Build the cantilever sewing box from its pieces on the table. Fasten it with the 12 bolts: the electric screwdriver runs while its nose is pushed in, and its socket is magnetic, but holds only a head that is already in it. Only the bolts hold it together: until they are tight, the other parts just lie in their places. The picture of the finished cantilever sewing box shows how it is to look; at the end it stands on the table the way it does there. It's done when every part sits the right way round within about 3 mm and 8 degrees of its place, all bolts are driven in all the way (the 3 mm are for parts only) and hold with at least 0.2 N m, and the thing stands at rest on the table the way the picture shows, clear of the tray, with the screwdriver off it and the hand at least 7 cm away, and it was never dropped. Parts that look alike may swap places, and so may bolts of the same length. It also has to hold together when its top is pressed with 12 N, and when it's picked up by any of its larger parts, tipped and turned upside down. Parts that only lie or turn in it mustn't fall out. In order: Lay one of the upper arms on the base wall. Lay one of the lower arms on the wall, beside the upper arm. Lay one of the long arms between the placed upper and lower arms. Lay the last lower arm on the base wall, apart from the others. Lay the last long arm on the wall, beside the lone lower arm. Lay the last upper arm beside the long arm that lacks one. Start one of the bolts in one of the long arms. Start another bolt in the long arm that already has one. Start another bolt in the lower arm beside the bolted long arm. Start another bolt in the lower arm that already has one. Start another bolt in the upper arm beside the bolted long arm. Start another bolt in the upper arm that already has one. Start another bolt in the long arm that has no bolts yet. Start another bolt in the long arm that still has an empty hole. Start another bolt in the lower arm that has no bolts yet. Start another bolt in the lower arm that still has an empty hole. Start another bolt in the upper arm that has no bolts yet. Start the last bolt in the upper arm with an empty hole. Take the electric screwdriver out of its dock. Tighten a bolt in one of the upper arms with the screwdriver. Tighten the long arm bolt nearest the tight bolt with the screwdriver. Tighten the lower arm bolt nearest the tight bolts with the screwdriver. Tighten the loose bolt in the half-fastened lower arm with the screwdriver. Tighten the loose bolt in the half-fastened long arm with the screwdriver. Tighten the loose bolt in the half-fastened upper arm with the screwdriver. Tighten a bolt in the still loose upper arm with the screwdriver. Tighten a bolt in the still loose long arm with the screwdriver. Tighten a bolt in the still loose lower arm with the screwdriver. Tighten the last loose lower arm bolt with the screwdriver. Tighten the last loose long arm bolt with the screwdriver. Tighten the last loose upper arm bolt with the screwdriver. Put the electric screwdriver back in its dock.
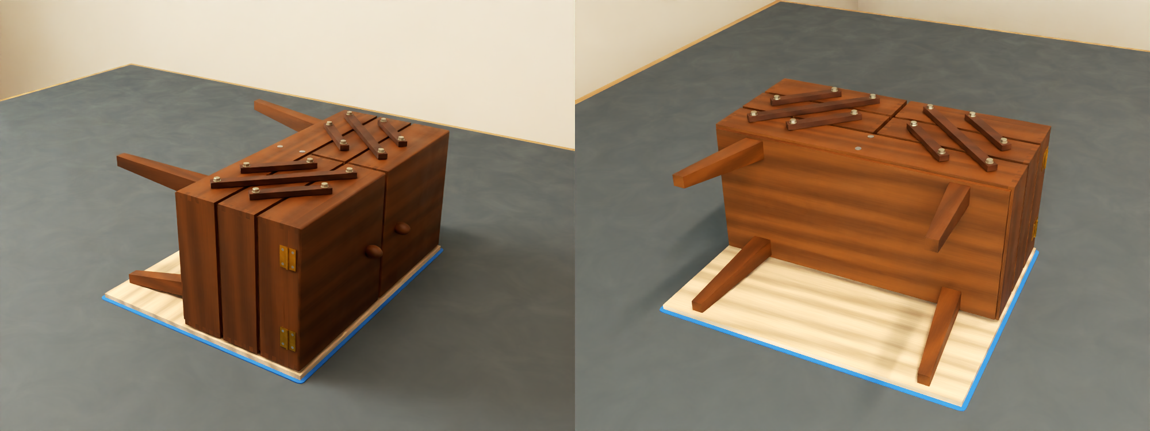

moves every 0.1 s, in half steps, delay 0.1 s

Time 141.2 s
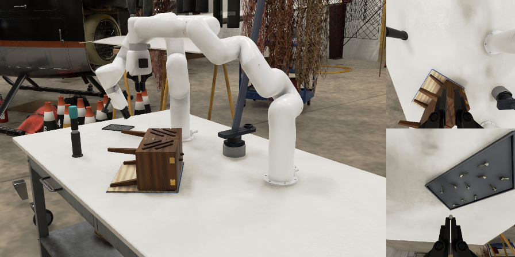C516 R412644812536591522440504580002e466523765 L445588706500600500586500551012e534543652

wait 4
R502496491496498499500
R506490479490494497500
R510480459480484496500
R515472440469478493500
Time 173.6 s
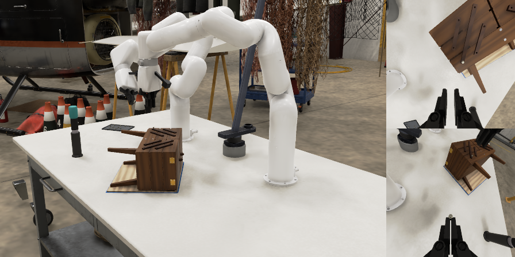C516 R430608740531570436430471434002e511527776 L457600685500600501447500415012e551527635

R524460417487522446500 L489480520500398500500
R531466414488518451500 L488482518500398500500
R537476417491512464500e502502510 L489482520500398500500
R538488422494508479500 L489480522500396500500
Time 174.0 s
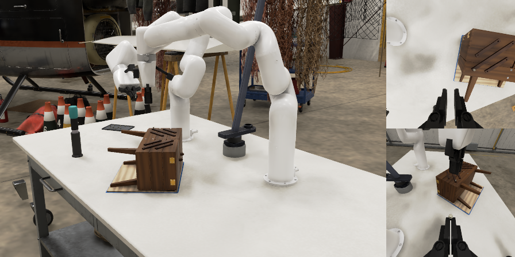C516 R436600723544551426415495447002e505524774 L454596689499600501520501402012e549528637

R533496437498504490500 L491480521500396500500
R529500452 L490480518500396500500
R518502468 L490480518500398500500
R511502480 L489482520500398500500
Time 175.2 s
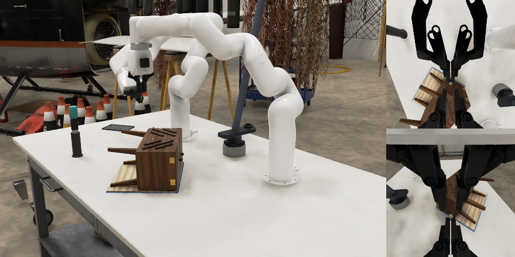C516 R443600709545547424414500449002e510527777 L446587704500600500586500551012e537539651

L492502509
L497502503
hold
hold
hold
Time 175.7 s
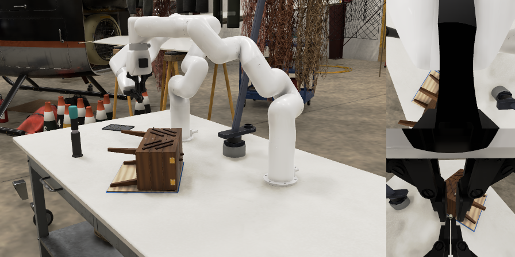C516 R443600709545547424414500449002e510527777 L445587706500600500586500551012e535543653

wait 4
L503504497
L505510494
L509514489
L509518486
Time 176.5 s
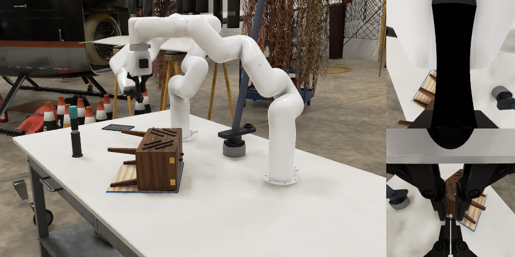C516 R443600709545547424414500449002e510527777 L445588706500600500586500551012e536541652

L507516488
L505516491
L503510497
L501506498
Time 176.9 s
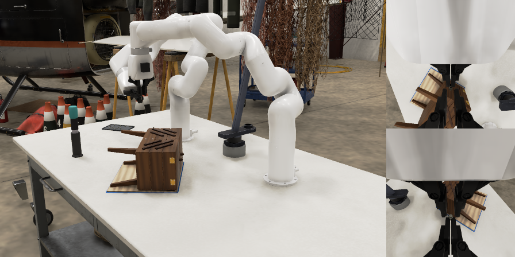C516 R443600709545547424414500449002e510527777 L447592703500600500586500551012e539538650

L500506500
L500506500
L500504500
L500502500
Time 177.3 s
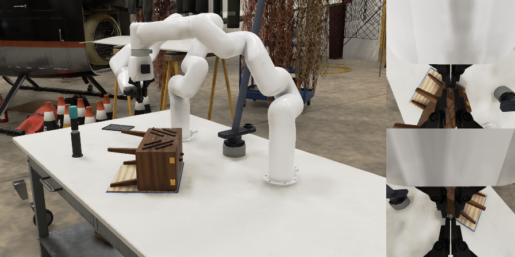C516 R443600709545547424414500449002e510527777 L447593703500600500586500551012e539538650

hold
L500500500500500500488
hold
hold
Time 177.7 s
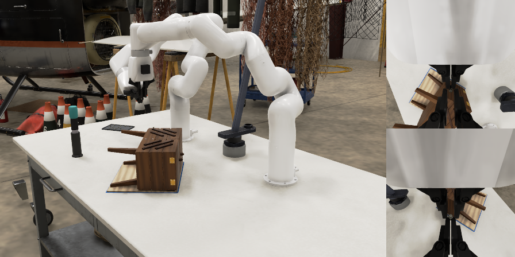C516 R443600709545547424414500449002e510527777 L447593703500600500586500551007e539538650

hold
hold
hold
hold
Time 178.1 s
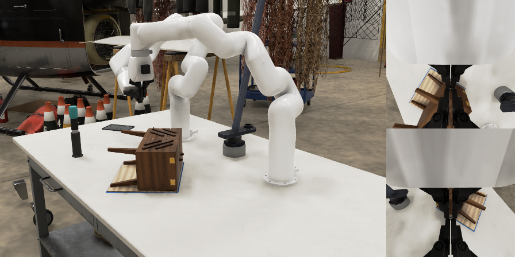C516 R443600709545547424414500449002e510527777 L447593703500600500586500551005e539538650

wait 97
R500500500500500500514
R500500500500500500503
R498500506
R490500518
R477500535499500502500
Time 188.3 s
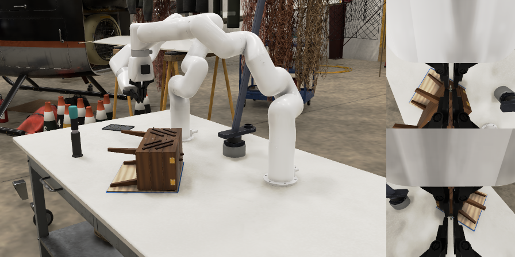C516 R443600710545547424414500449008e510527777 L447594703500600500586500551005e539538650

R460500555498498506500
R444496568497492513500 L504500495e510494503
R426492571496484527500 L512500482
R416488568493478541500 L523498462
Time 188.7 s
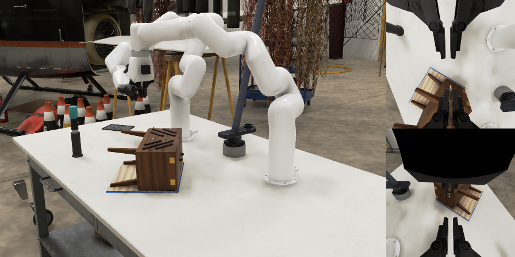C516 R434599722544549425416493446008e503524775 L448594702500600500586500551005e540537650

R409484565492472551500 L534496440
R409482560493466553500 L545498426
R410480556493464553500 L554500418
R410482556493462553500 L556500412
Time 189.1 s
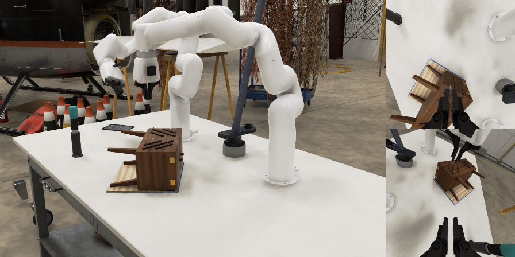C516 R415596736540560430438462432008e490521771 L456594689500600500586500551005e549529643

R414486559494462552500 L554500405
R419492561495460550500 L557506405498496499500
R427498564495458550500 L557512405498488499500
R437506565495456550500 L556522409500480500500
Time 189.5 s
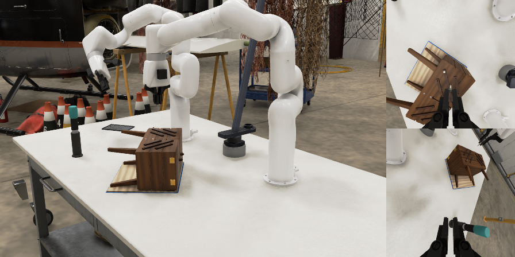C516 R397593748533571438478442422008e477521766 L468594669499600500585501553005e565522633

R451512563495456547500 L551536415500468500500
R461520564498454547500 L545546426500460500500
R471530567499452546500 L535550441498458499500
R481538567500452544500 L526550459498464499500
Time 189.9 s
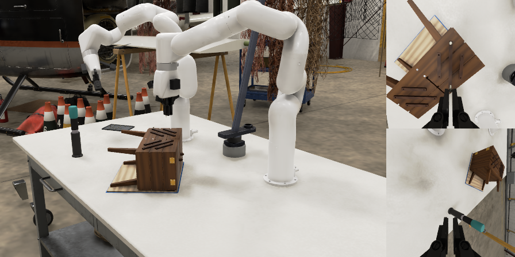C516 R387596762526580446526440424008e468522762 L478602652499600500569500572005e578520625

R494546567503452541500 L516546477500476500500
R505550566504450542500 L507536488500486500500
R517558571504446542500 L504526495
R526564573507446539500 L502514501
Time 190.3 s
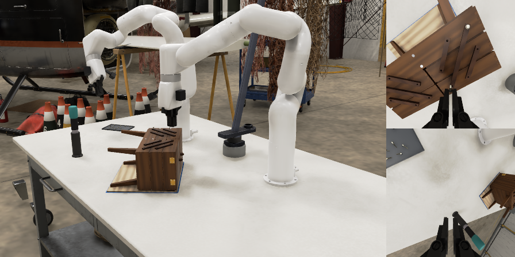C516 R386606776519587455567456441008e467522763 L481611648500600500557500582005e581520624

R532570568507446536500
R537574569508446535500 L500500500
R540578574511446534500
R537578574512444533500
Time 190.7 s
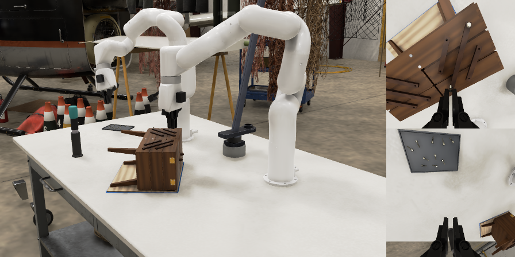C516 R393621791511593465594479472008e472521765 L481612648500600500557500582005e580520624

R537576572512446530500
R535576565511448527500
R528572551511458522500
R521570535509470515500
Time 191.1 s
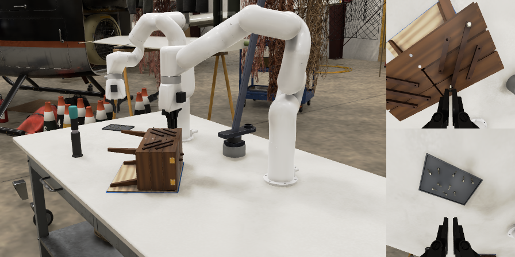C516 R400637806502597475600500509008e471522767 L481612648500600500557500582005e580520624

R512560520506486508500
R505546507505494504500
R503530500502498501500
R500514500
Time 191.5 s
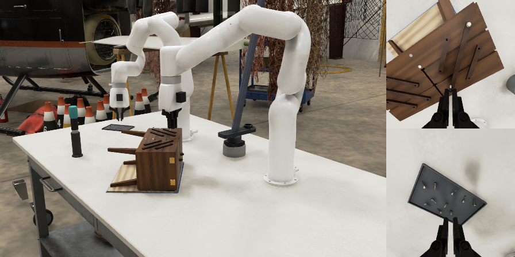C516 R403648810500598479598504520008e463523765 L481612648500600500557500582005e580520624

R500506500
R500502500
hold
hold
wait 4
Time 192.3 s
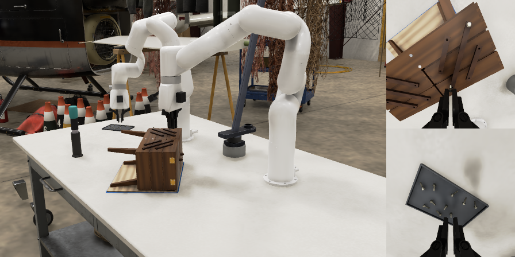C516 R403649810500598478598504520008e461524765 L481612648500600500557500582005e580520624

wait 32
R501504493 L504504498
R503510484 L512508494
R505516478 L516512493
R505518478500498500500 L516512493
R504516480 L511512493
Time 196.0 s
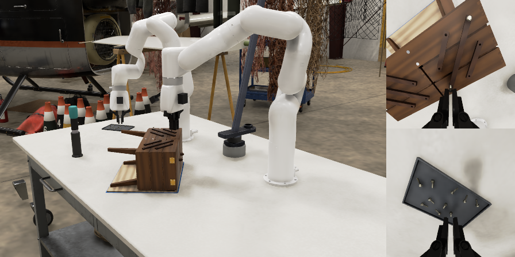C516 R403651807500598478598504520008e461524764 L483614647500600500557500582005e582520624

R505516481 L507510495
R503512490 L501508498
R502510491 L500506500
R501510496 L499504502
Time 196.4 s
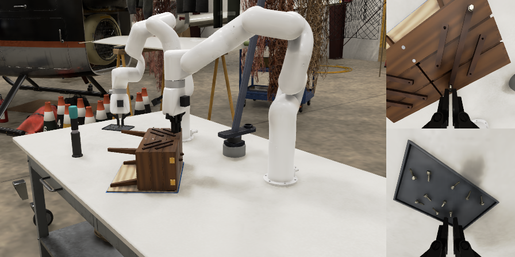C516 R404654803500598478598504521008e461524764 L484616646500600500557500582005e583520624

R501510498 L499502502
R499508502
R499506502
R500504500 L498502499
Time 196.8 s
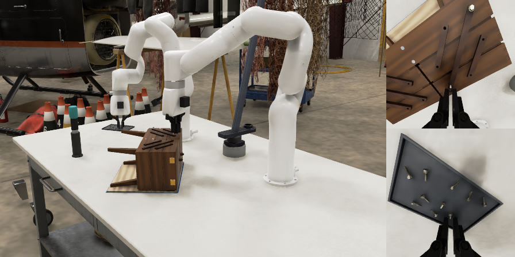C516 R404656803500598478598504521008e459525763 L484616646500600500557500582005e583520624

R500502500 L500502497
L501502498
L503502500
L502502501
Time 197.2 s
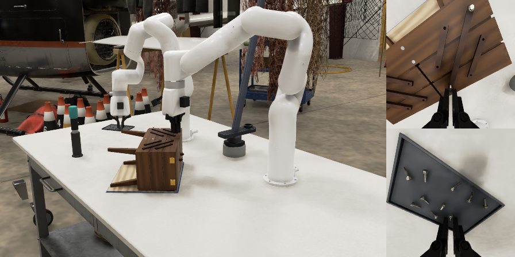C516 R404657803500598479598504521008e458525763 L484616646500600500557500582005e583520624

L500502503500500500500
L499504502
L500504500
L498502499
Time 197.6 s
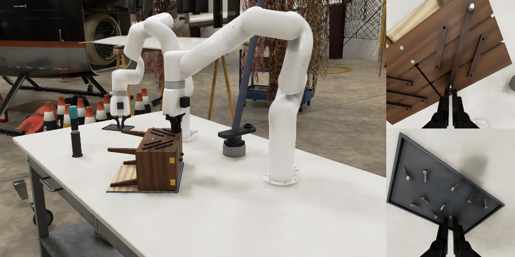C516 R404657803500598479598504521008e458525763 L484617646500600500557500582005e583520624

hold
L500502500
L500500500
hold
hold
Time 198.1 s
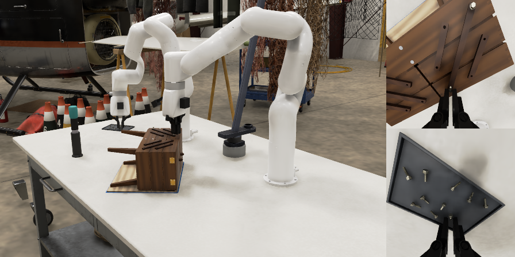C516 R404657803500598479598504521008e458525763 L484617646500600500557500582005e582520624

hold
R500502500500500500492
L501500498
L501502498
hold
L498502499
L498504499
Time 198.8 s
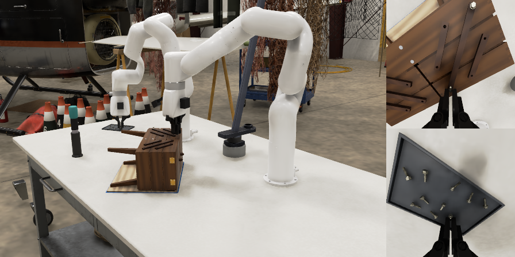C516 R404657803500598479598504521002e458525763 L484617646500600500557500582005e583520624

hold
L499502502
hold
L500502500
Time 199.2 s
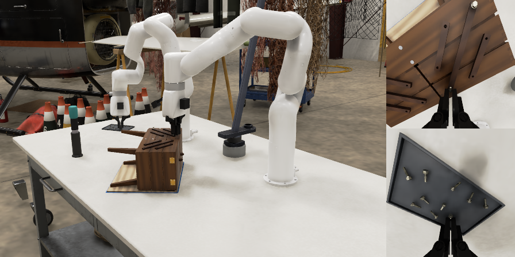C516 R404657803500598479598504521002e458525763 L484618646500600500557500582005e582520624

hold
L501500498
R500498500 L503500500
R500488500 L500500500
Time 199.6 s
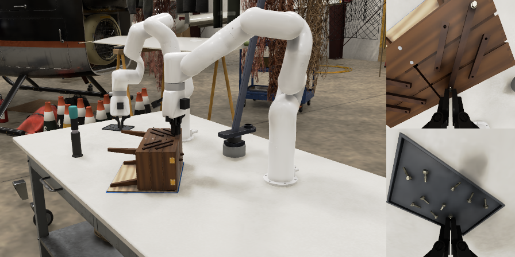C516 R404657803500598479598504521002e458525763 L484618646500600500557500582005e582520624

R500474500
R499460502 L500502500
R499454502
R500458503 L502502501
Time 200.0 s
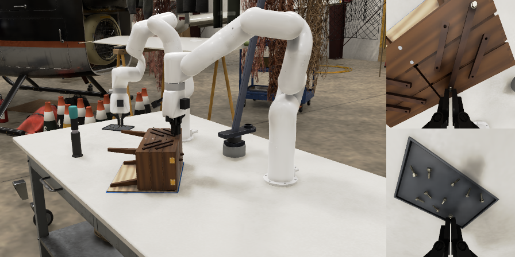C516 R404652803500598479598505521002e464523764 L484618646500600500557500582005e582520624

R500468503
R500478500
R500486500 L501502498
R501496498
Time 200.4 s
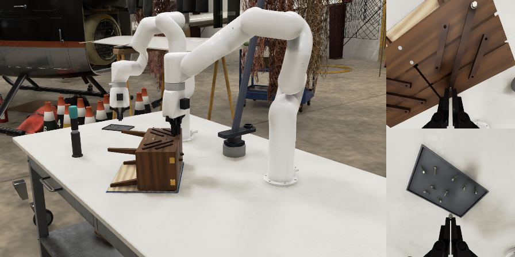C516 R404645803500598479598505521002e472521767 L484618646500600500557500582005e582520624

hold
L501504498
L500504500
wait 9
L501502498
L501504498
hold
L503504500
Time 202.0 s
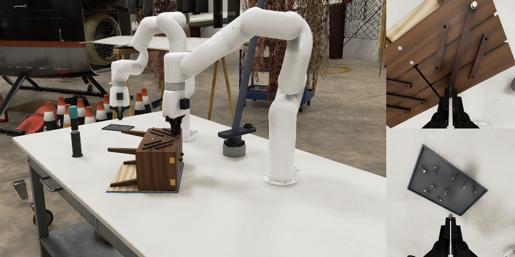C516 R404644803500598478598504521002e472521767 L484618646499600500557500582005e582520624

L502504501
L499504502
hold
L500502500
L501502498
L503502500
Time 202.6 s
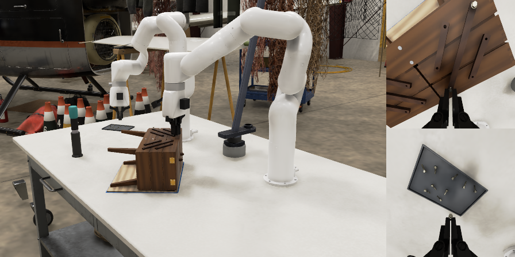C516 R404644803500598478598504521002e472521767 L484618646500600500557500582005e582520624

hold
L503502503
L502502501
L500502500
hold
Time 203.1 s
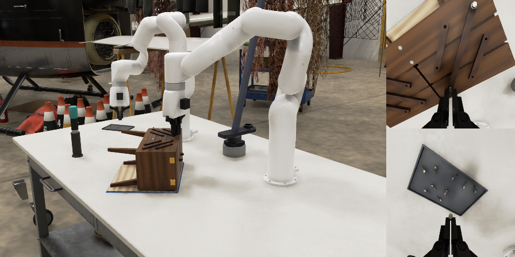C516 R404644803500598478598504521002e472521767 L484618646499600500556501583005e582520624

L501504498
hold
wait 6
L501506498498502499500
L500506497498522499500
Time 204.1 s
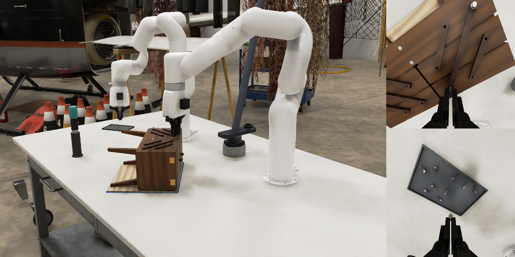C516 R404644803500598478598504521002e472521767 L484618646499600500557500582005e582520624

L495504496500548500500
L492504494500576500500
L492504494498598499500
L488504496497610500500
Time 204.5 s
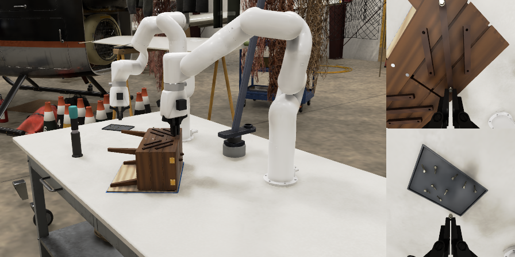C516 R404644803500598478598504521002e472521767 L483618645500600501585500553005e582520624

L488504498499614502500e488500493
L489506501500616500500
L489506504500618500500
L491504505499614502500
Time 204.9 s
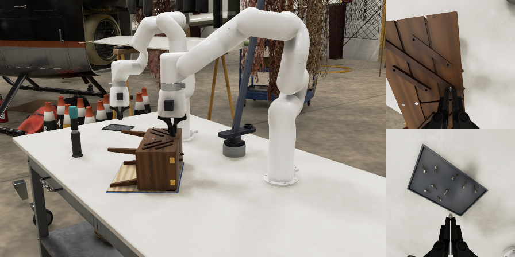C516 R404644803500598479598504521002e472521767 L481618645500600500596500473005e579520623

L492504506500616503500
L495506509502616501500
L497506510501616498500
L500506513498616499500
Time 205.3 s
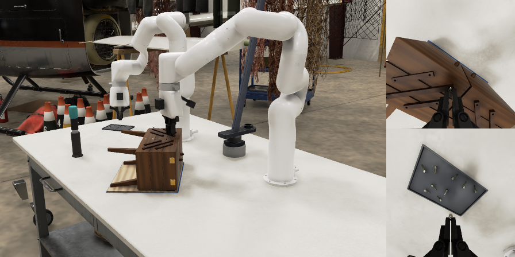C516 R404644803500598478598504521002e472521767 L479618646499600500545501411005e577520623

L503506513500616500500
L506506512500618500500
L507506511501616498500
L510506510498616499500
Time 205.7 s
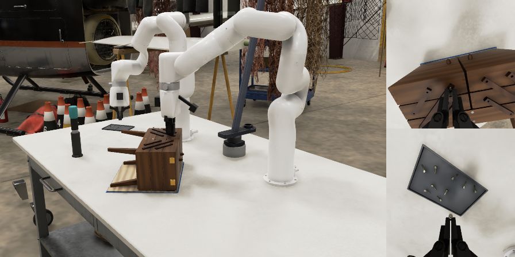C516 R404644803500598478598504521002e472521767 L479618649499600500464500407005e577520624

L512506507500616497500e500500490
L513506506500618497500
L513506503500614497500
L514506501500614497500
